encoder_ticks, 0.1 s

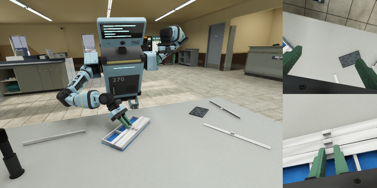R joints 84 35 -68 105 -134 52 21, 580 -54 44, 50 52 -70, 71 -70 -1, 17. L joints 24 123 41 128 -45 92 -128, 318 291 351, 0 0 -100, 0 100 0, 110. Torso joints 363. Base. Camera 1283 -138 474, -92 22 -32, 25 97 -4
2998,2447,1273,3240,527,2644,2291,17,2322,3443,2509,3502,1537,3097,597,110,363,0,0,2048

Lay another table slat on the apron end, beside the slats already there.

2995,2444,1272,3235,520,2639,2290,0,2322,3443,2509,3501,1536,3097,597,110,363,0,0,2048
